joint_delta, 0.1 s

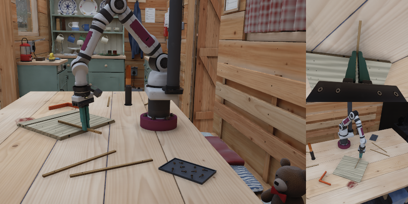R joints -20 36 118 -13 35 57, 315 106 793, -6 -6 -100, 66 74 -9, 5. Camera 188 1221 1149, -13 -97 -22, -99 12 2

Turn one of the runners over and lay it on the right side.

R472543416416645518496
